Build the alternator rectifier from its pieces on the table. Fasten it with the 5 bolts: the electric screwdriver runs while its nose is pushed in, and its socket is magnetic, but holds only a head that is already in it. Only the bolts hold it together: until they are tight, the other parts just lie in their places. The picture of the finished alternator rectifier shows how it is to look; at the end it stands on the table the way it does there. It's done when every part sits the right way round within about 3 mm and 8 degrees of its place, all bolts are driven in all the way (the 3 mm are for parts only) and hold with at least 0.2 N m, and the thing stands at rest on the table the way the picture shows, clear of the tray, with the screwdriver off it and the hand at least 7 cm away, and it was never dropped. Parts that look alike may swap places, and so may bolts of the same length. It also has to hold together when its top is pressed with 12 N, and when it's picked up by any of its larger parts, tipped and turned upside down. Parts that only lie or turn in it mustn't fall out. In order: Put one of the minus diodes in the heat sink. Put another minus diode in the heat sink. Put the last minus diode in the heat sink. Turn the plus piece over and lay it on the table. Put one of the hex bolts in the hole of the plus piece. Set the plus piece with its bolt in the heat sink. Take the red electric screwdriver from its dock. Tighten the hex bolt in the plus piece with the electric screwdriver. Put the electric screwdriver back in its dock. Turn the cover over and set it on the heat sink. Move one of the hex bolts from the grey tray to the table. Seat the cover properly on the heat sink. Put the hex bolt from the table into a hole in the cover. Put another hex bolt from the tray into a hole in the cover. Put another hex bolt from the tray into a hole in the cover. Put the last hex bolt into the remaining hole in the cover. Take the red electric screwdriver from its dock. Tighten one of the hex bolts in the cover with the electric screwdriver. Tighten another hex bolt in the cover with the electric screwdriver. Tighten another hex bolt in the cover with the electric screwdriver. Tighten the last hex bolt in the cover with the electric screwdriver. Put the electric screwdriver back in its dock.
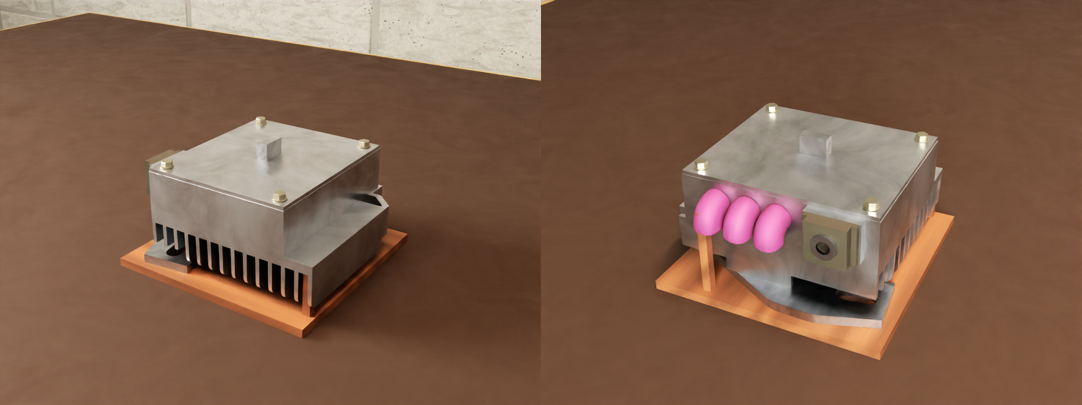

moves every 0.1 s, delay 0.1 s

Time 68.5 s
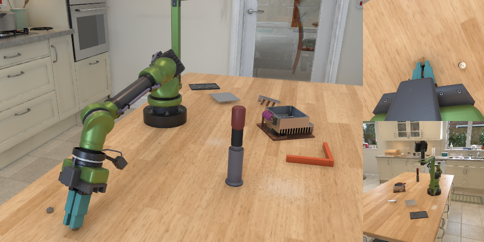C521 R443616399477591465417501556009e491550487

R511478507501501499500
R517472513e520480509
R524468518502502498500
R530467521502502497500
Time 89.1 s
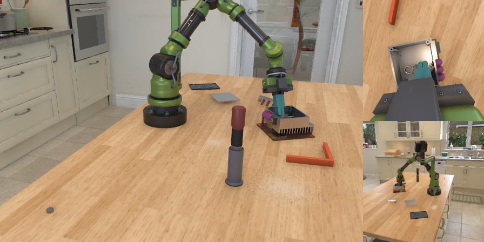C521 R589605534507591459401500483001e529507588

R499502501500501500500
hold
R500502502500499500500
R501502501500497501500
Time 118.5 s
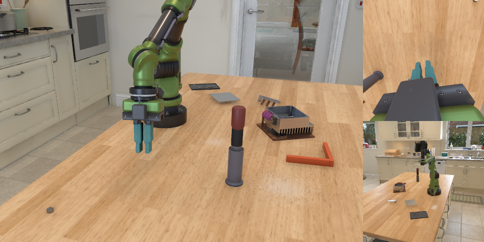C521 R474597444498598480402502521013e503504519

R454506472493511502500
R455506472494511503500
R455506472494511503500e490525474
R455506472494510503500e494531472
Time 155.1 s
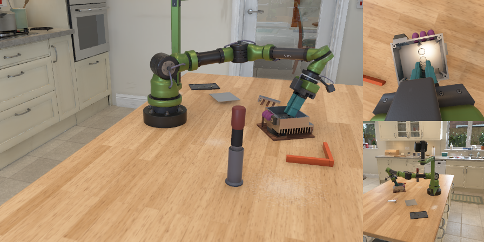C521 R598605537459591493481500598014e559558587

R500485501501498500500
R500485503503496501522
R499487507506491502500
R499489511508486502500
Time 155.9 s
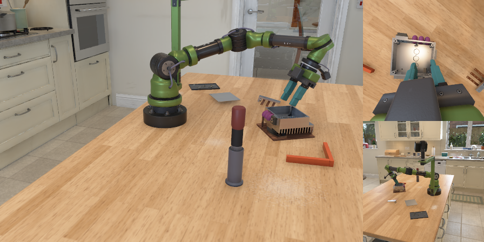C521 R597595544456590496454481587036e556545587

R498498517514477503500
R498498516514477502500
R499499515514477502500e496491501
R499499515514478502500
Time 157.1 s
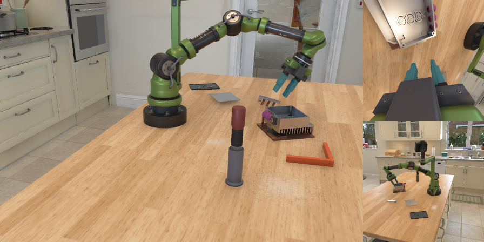C521 R595593565452588502413453483036e550530588

R499501515513476499500
R499501515513476499500
R499501515513475498500
R499502515513475498500
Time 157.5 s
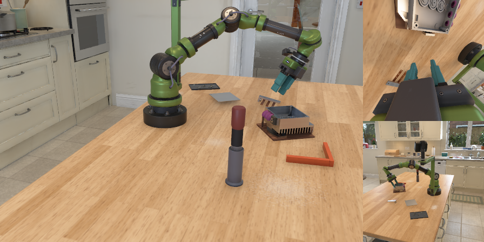C521 R595594571453588502426462445036e548527588

R499501515513475498500
R499501515513475498500
R499501515512476497500
R499502515511476497500e494494503
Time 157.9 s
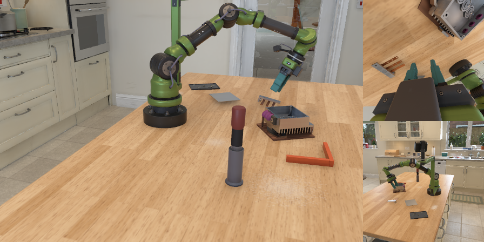C521 R594594578456590502452478415036e545523588

R499503515511476497500
R499504514511476497500
R500504513511477496500
R500503513511477496500
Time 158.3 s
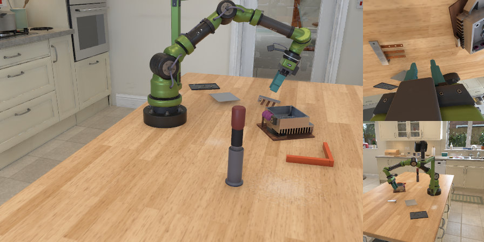C521 R594596584460591501486495401036e543520589

R500504513510476496500
R500504513510476496500
R499504514509476495500
R499503515509476495500e493494503
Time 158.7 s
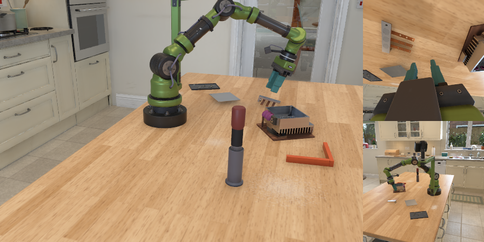C521 R594597590465594502522510403036e541518588

R500503516509476495500
R501504514509476495500
R500504514509475494500
R500505513508475494500
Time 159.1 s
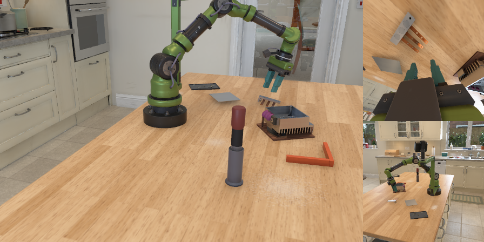C521 R594599597472596503556519419036e538515588

R500505513508476494500
R500505513508477494500
R500508511506480495500
R500512509505484495500
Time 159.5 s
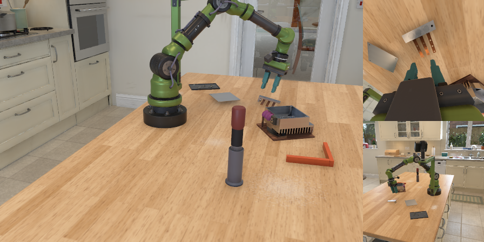C521 R594601602479598506583521448036e536512587

R500515506503490497500
R500516503501496499500
R499513501501499500500
R499509500
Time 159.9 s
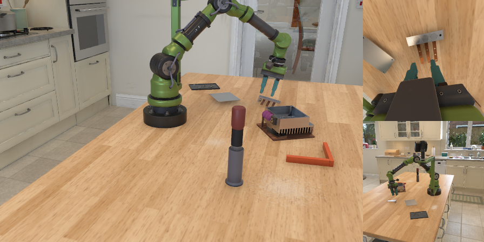C521 R594607605483598507591519463036e537513587

R500504500
hold
hold
hold
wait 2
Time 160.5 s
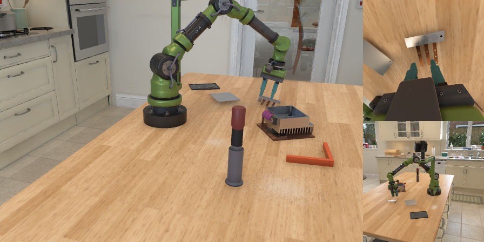C521 R594610605483598508591519463036e538514587

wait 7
R500503500
R500506500
R499510500499499500500
R500513501
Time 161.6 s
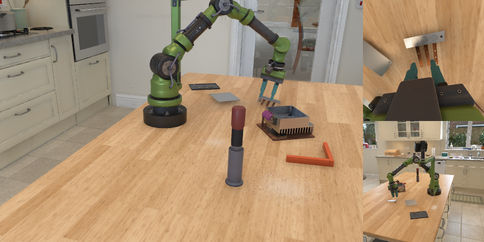C521 R594611605482598508591519463036e538515587

R499513501
R499510500e501504504
R499508500
R499506501
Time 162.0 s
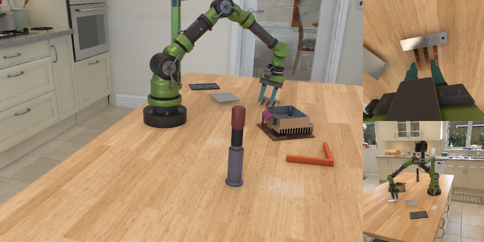C521 R593616605483598507591519464036e540517589

R499504500
R499504500
hold
R500502501
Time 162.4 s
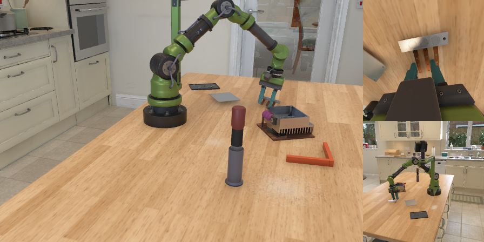C521 R593618605482598507591519464036e540517589

hold
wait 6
R500500500500500500464
hold
hold
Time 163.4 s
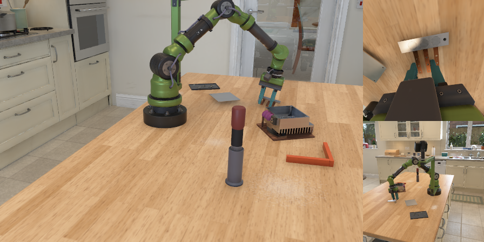C521 R593619606483598507591519464036e540518589

hold
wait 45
R499498500
R499495500
R499489499
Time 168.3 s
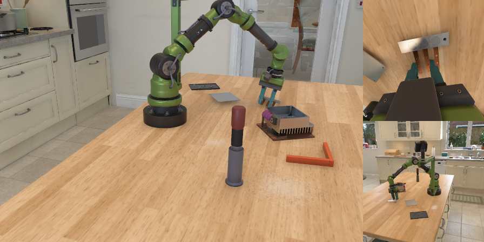C521 R593618606482598507591519464033e540518589

R498483496498499501500
R493478491494498502500
R487475485490497504500
R481475476485495506500
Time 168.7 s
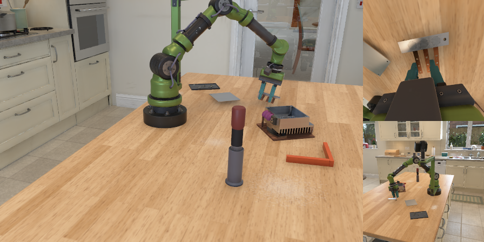C521 R592613604482598504591519464033e537514589

R476476469480493508500
R474477465478492509500
R472480465477492510500e491494503
R472482464476492510500e494494499
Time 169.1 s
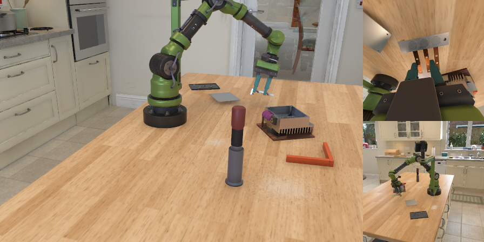C521 R581601592472593475593520468033e531510591

R473484464475492509500e496496497
R474487464475493508500e498497498
R474490465475493508500e500499499
R475492466474494506500e502501501
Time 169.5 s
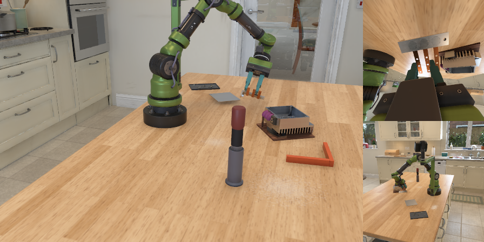C521 R569595576465573441593521471033e529508590

R476493468474494504500e502504504
R477495470474495503500e504506505
R478497471475495502500
R479500472476494500500e509510506
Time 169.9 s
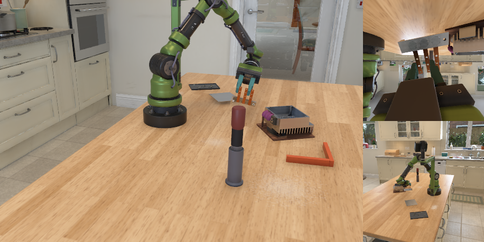C521 R560592564467547418594518472033e530509591

R480503473477493497500
R482505477480494496500e513517508
R485507482483495496500e516519506
R489511487488496497500
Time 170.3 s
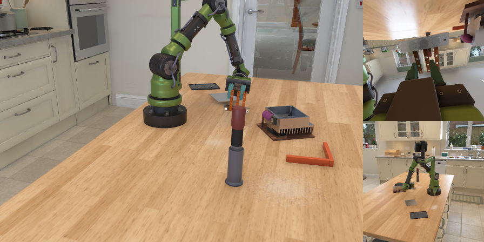C521 R551592552475515404597507476033e534515595

R494513492493498499500
R497513497497499499500
R499513499
R499510500
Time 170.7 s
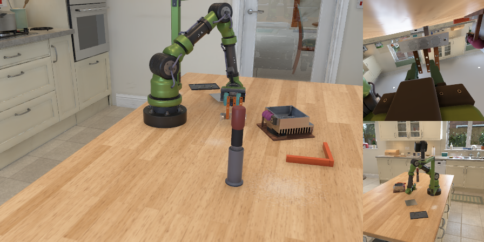C521 R547598547481500402598499481033e539522597

R500506500
R500503501
hold
R500500500
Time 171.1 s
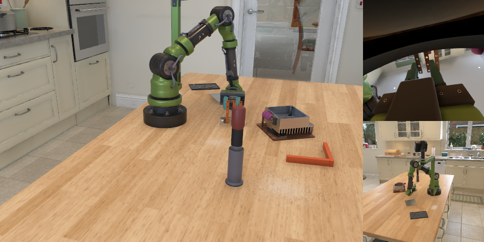C521 R547601547480500402598499480033e541525598

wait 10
R500501500
R500503500
R500504500499500500500
R500503500
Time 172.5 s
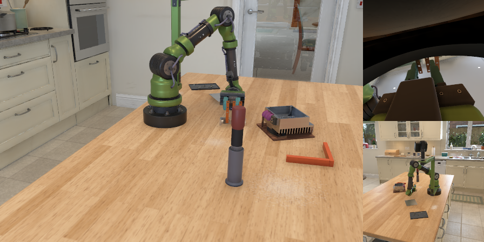C521 R547601547481500402598499481033e541525598

R501502500
R500502500
R500501500
hold
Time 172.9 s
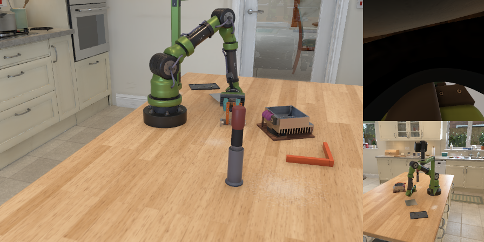C521 R547602547481499402598499481033e542527599

hold
hold
R500501500500500500515
R500501500500500500503
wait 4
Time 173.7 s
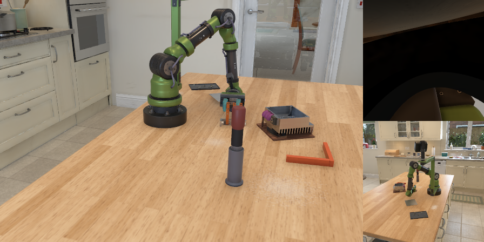C521 R547603547481499402598499481036e542527599

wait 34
R500500501
R500500503
R501500506
R502500510
R502499512e499501502
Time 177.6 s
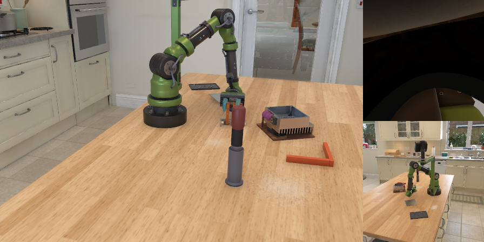C521 R547603548481499402598499481036e542527599

R502496512
R502490510500501500500
R500483508501502500532
R496477504503505501500e491478489
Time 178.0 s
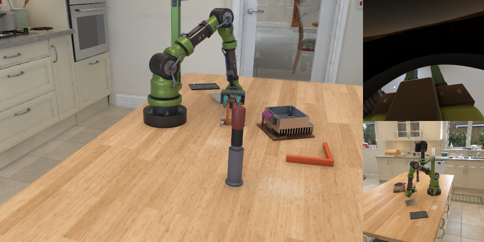C521 R548601553480499402598499480036e540526600

R491472499504510501500
R487471495507516500500
R484473494510521500500
R482476493510524500500
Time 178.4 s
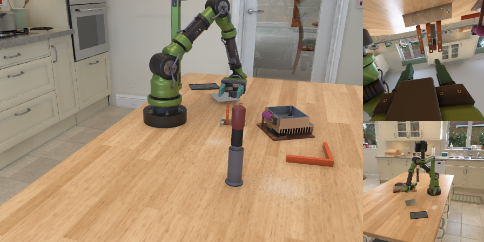C521 R544589554466506406594502466064e535515594

R483480493510525499500
R485483493509525497500
R487486495508525496500
R488488496507526496500
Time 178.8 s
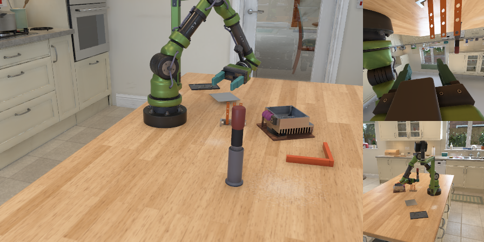C521 R537580551436521427576508435068e530505582

R490490496506527496500
R492493497504527496500
R493495497503527496500
R495497497502527497500
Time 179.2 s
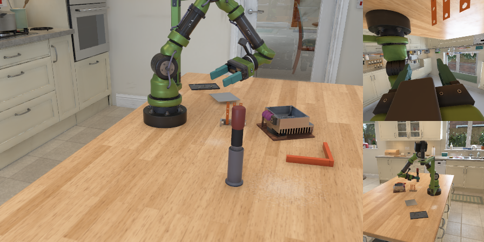C521 R533576550416531455550511414068e528502574

R496499497502527498500
R498501498501528499500
R500502498500528499500
R502504498500527500500
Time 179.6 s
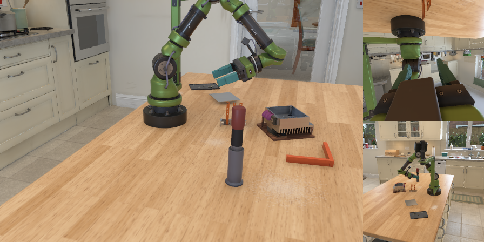C521 R531575549406535499506512401068e530502566

R502505498500527501500
R503506498501528502500
R505508497501528503500
R506509497501528504500
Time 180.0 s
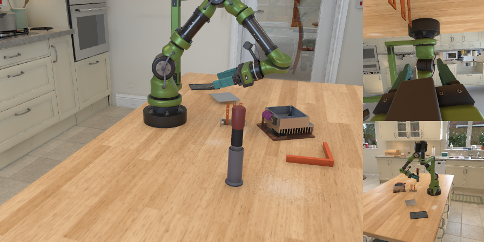C521 R532577548412535532470512405068e534505558

R507509497502528504500
R508510496502527504500
R508511495503527505500
R509512494504527505500e505514472
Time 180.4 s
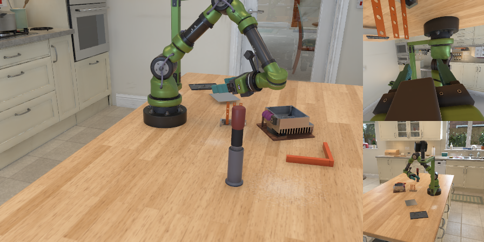C521 R536581546434528570430511430068e538511548

R510513493504526505500e500513467
R511513493505526505500e497513466
R511513492506526505500e495514467
R512515492507526505500e495515468
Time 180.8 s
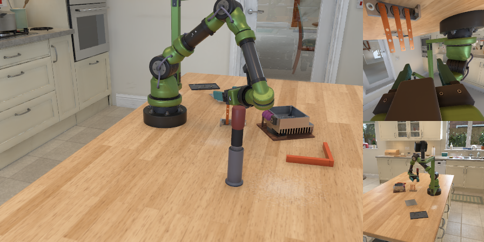C521 R540587543466518592407509464068e538517535

R513517491507526505500e494517468
R513518492507524504500e494518471
R512519493507521503500e495519474
R510519497505516502500e497517481
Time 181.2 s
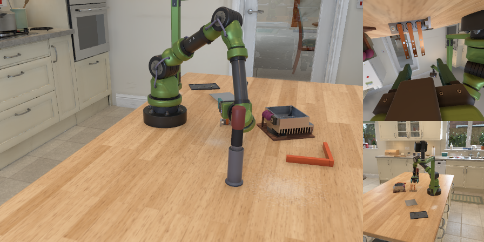C521 R545594539502506600400504502068e536524521

R507517502503511502500
R504512505501506501500
R502508505
R500504504500500500500
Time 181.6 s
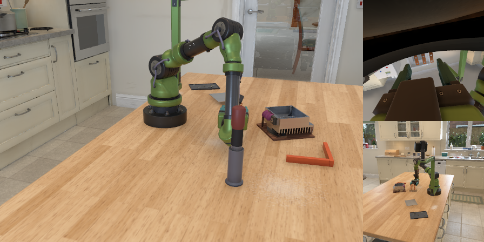C521 R549601539519500598402500519068e536530516

hold
R500500500
hold
hold
hold
